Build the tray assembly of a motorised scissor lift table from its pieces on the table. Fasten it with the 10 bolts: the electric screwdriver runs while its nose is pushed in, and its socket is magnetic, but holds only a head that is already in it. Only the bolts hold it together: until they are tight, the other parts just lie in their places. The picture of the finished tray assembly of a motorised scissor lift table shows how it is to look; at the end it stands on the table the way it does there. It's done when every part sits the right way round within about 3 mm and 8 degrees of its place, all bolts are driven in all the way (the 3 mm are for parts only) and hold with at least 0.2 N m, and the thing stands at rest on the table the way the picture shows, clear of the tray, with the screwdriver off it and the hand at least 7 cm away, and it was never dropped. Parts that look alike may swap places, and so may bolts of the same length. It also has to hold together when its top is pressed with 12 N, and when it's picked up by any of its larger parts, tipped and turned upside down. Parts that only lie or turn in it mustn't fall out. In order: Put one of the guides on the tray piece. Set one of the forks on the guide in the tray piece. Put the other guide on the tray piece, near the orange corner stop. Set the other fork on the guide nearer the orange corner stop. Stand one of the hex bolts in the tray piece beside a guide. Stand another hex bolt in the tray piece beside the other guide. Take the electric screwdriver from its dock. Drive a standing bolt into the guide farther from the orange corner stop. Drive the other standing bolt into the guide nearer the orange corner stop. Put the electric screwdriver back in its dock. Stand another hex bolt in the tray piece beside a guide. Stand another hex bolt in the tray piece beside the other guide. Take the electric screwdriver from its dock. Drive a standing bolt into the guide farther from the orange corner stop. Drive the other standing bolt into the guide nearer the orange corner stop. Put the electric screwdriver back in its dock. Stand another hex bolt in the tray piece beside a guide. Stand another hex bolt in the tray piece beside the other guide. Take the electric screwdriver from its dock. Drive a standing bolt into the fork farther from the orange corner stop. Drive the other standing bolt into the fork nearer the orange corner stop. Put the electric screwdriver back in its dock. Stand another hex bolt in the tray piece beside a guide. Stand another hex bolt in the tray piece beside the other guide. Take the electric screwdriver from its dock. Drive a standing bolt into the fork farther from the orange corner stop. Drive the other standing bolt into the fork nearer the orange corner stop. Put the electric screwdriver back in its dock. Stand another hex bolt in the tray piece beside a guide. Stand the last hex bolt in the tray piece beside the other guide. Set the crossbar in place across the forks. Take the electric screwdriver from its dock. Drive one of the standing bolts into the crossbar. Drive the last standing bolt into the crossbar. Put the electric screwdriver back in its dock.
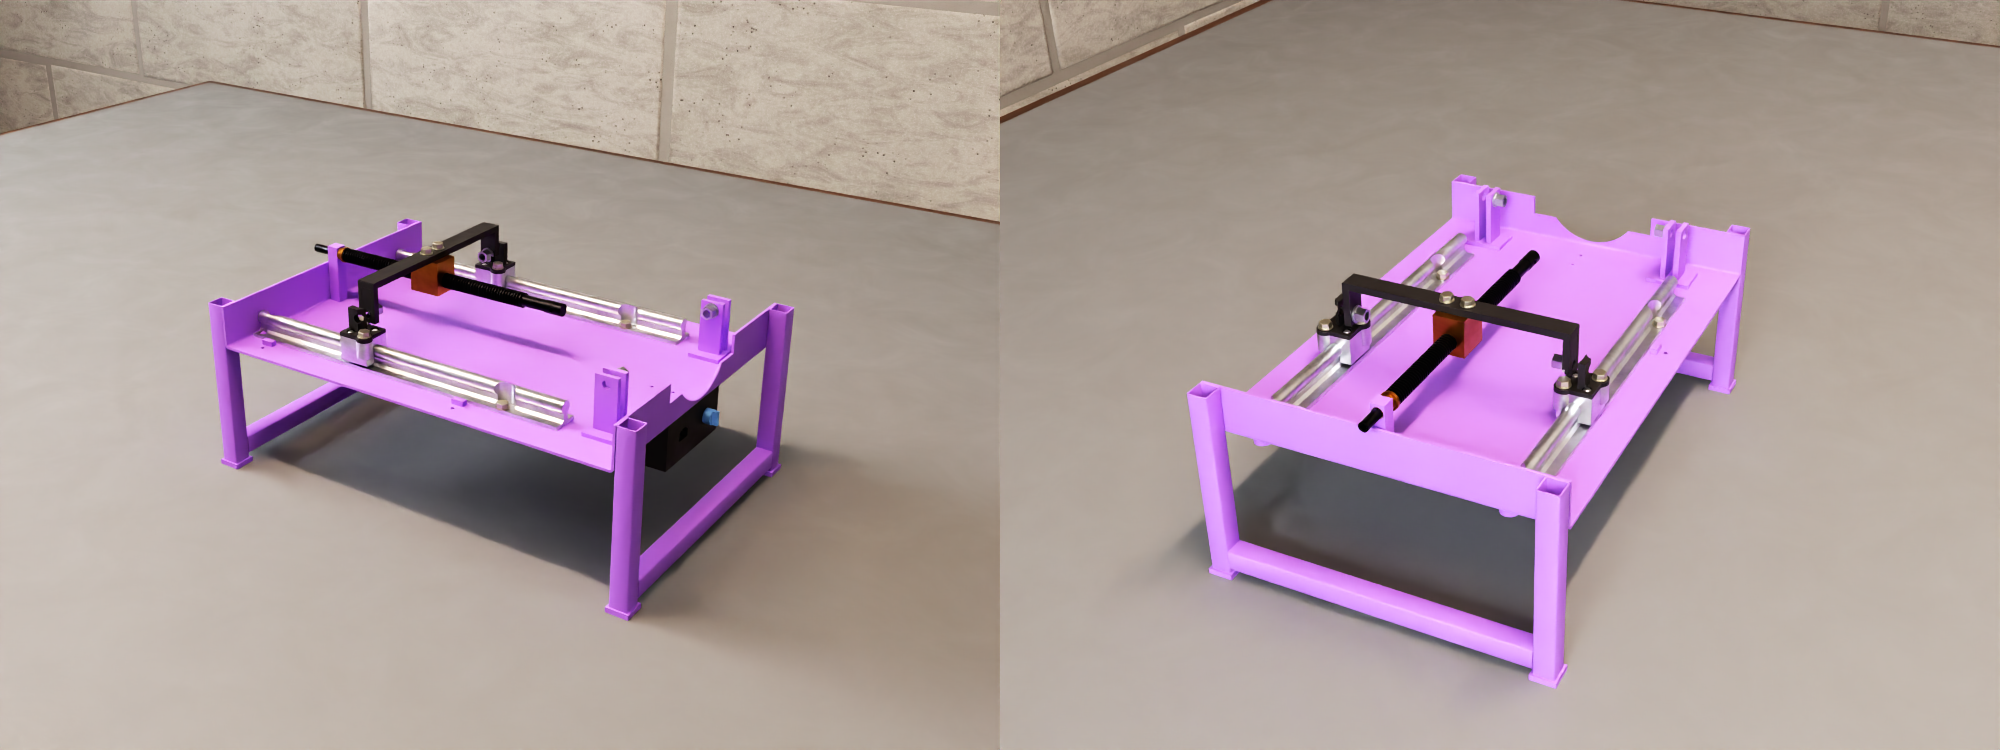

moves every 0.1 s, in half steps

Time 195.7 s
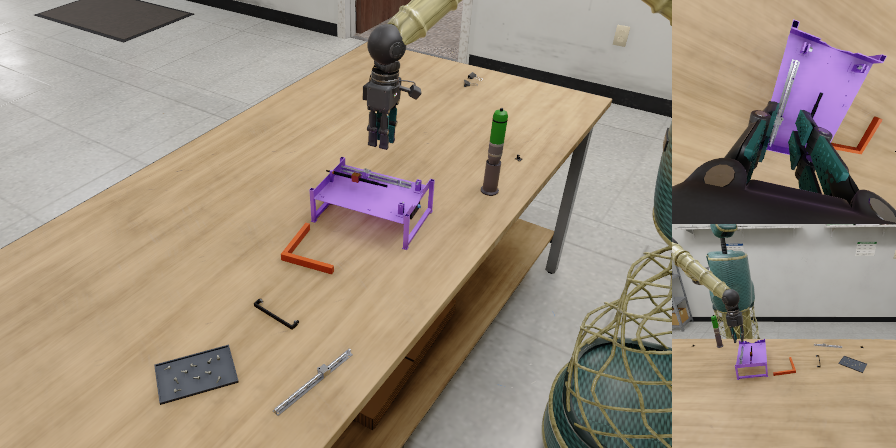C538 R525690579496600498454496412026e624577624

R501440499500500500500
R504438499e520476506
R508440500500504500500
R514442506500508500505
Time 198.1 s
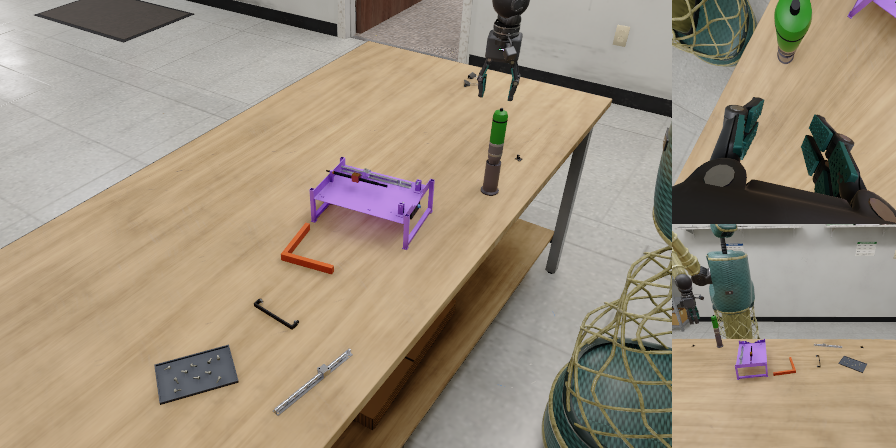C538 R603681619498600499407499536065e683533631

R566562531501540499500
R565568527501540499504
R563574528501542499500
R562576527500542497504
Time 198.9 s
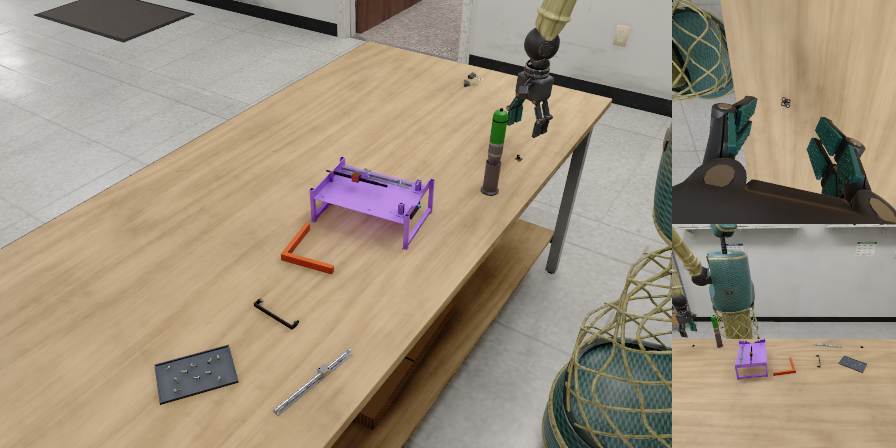C538 R630713630499600500444500583077e664539624

R537552509501526499500
R528542506501520499503
R520530506501514499500
R514522506501508501500
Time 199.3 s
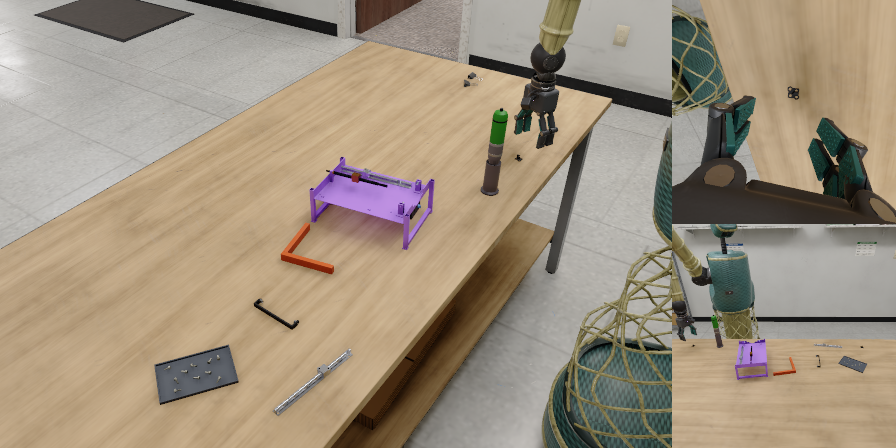C538 R636722632500600501456500590080e655545624

R508516503501504501500
R504508501
R500502500
hold
hold
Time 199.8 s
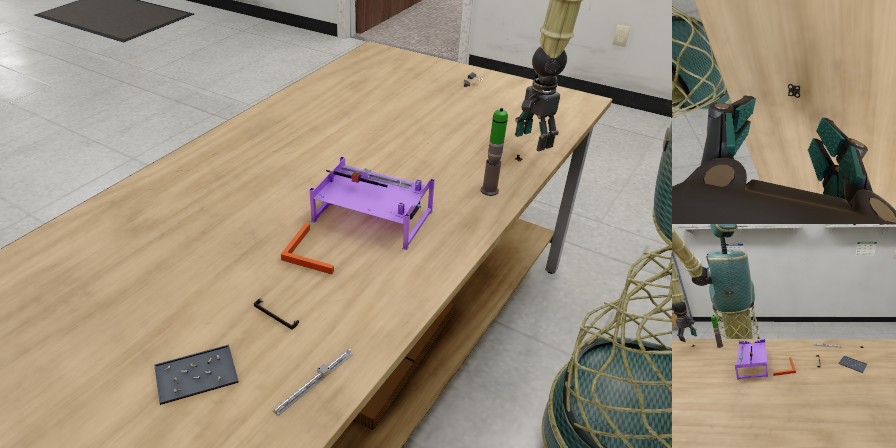C538 R636723632500600501457499590080e652547624

hold
hold
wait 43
R499496499
R497492500500504500503
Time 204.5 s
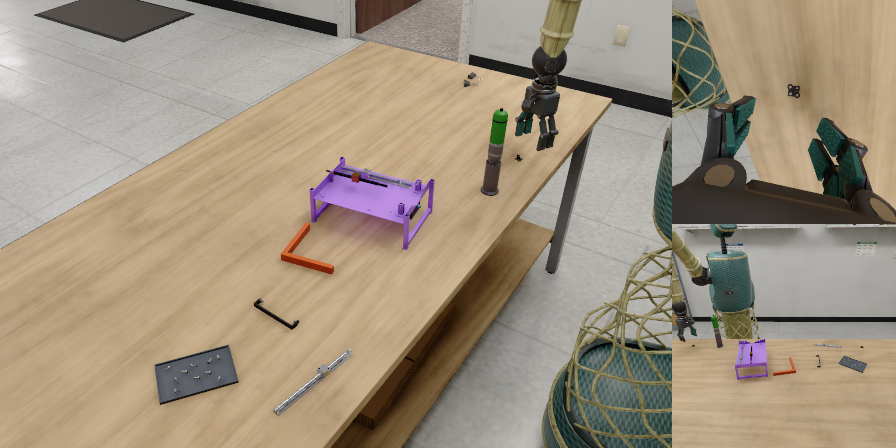C538 R636723632500600501457499590080e653546624

R497490500500510500503
R496492501500516500489
R490492501499524499500
R487492501499532499494
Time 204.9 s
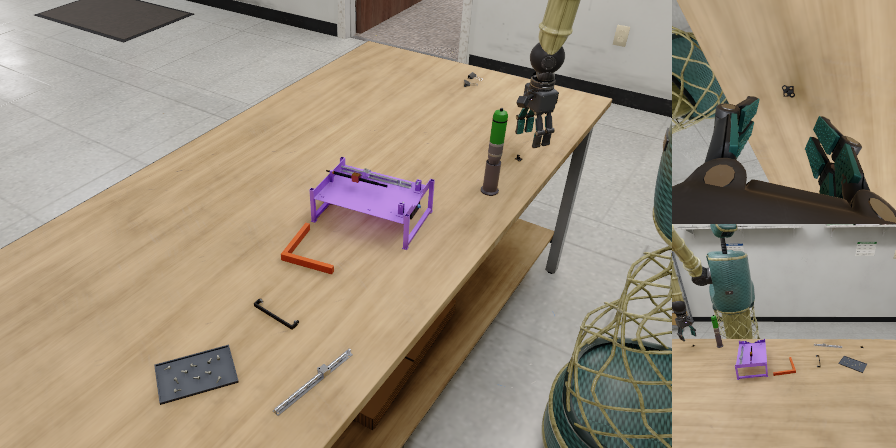C538 R635721632500600500472500596067e654545624

R486496500500542500500
R484500498500550500491
R482504501500558500500
R480506502500564500491
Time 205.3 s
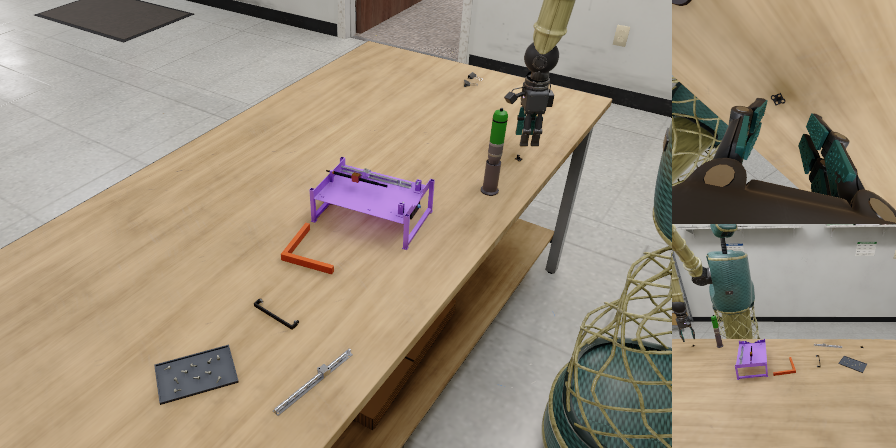C538 R631721633500600500512500599049e652546622

R477510502500566500500
R477512500499564501494
R479516498499560501500
R480518500500556500495
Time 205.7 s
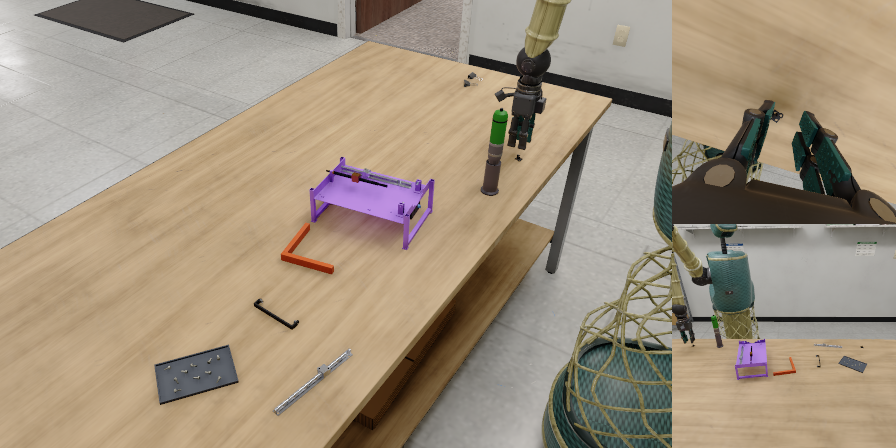C538 R626725633500600500557500582031e647549620

R482520501500546500500
R487522501500536500500
R491524503501528501497
R494524503501520501500
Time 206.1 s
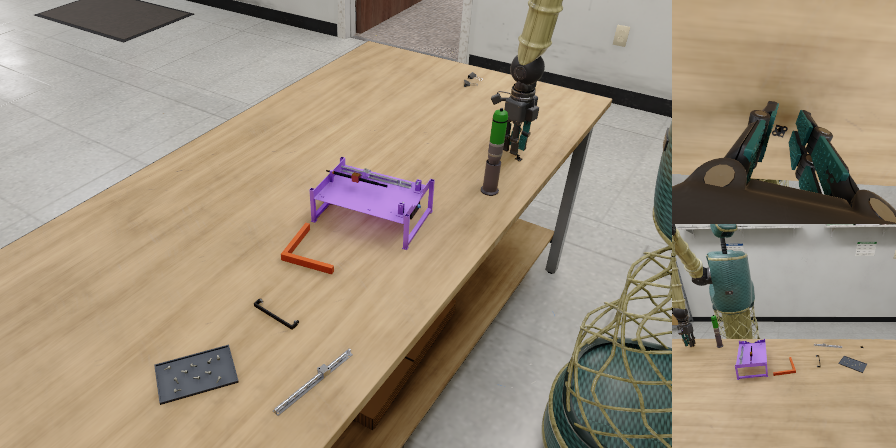C538 R623729633500600500576500565026e642553619

R497522500500510500500
R500518500500504500500
R500514500500502500500
R500508500
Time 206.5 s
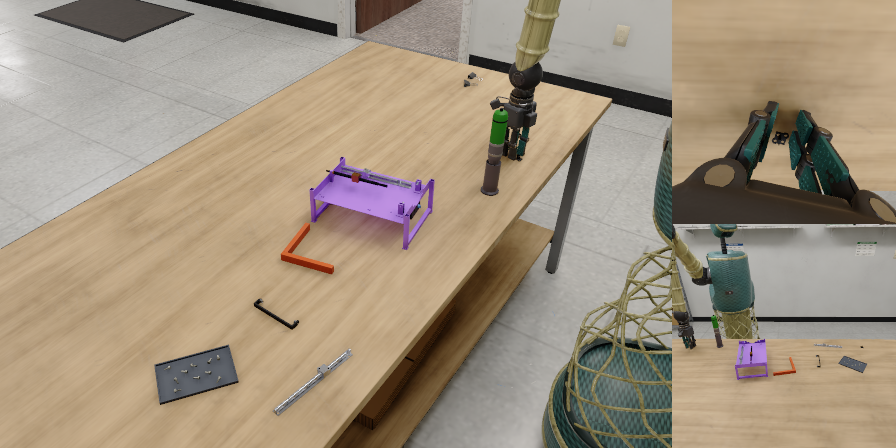C538 R623734633500600500579500561026e639557621

hold
hold
hold
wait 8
R501500499500500500474
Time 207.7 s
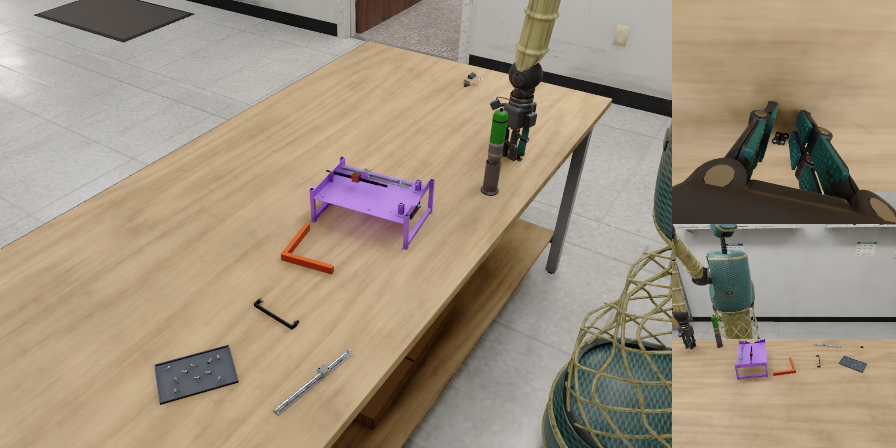C538 R623734633500600500579500561026e639557622

hold
hold
hold
hold
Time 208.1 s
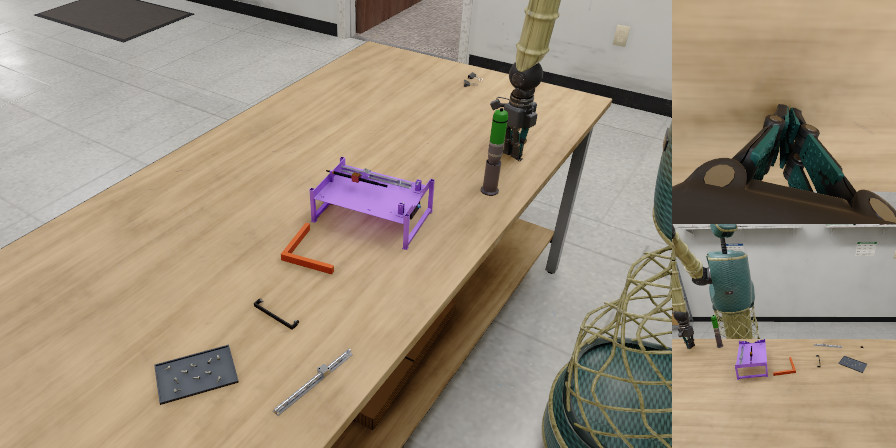C538 R623734633500600500579500561002e639557622

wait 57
R500496500
R500492500
R499486499
R497480497
